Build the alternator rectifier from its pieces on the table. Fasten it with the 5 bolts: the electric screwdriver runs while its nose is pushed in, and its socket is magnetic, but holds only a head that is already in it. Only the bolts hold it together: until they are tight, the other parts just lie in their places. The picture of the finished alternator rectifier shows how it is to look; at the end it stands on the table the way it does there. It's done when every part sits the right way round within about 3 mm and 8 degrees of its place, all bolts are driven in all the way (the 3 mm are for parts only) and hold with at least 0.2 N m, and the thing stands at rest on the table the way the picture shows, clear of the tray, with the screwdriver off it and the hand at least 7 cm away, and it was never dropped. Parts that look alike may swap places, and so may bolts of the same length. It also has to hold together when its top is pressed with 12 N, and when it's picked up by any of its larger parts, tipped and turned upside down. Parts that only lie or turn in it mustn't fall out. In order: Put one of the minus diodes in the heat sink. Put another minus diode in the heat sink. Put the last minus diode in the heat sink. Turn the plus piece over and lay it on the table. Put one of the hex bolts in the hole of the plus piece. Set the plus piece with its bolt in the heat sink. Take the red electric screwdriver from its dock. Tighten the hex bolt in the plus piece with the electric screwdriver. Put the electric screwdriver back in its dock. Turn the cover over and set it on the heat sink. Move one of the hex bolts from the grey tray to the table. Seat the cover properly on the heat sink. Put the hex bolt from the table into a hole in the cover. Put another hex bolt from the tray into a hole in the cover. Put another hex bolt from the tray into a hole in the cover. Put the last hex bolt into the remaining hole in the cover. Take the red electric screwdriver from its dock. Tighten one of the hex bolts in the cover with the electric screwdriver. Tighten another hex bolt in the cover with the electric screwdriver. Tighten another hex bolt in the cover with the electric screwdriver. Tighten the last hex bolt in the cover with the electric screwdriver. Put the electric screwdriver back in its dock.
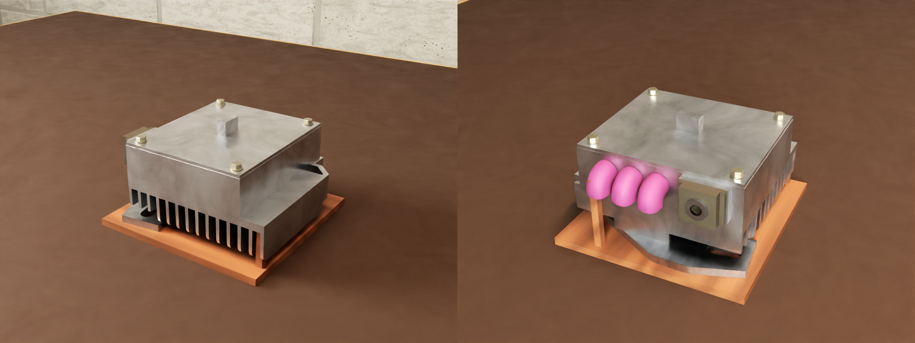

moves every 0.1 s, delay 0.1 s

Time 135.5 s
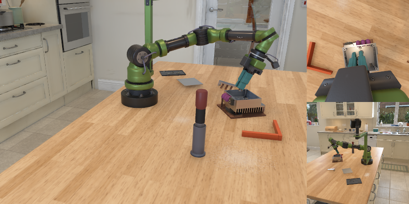C521 R591594533459591497479494598009e557549587

R517515510
R509517505498501499500
R503515502
R501511501
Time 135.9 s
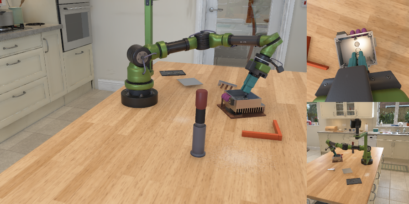C521 R597599537459591493481499598009e558554587

R500506500
R500502500
hold
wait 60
R500502500
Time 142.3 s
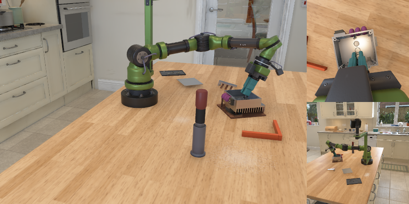C521 R598602538459591493481500598009e558557587

R500503500
R500504500
R500505501
R500505501
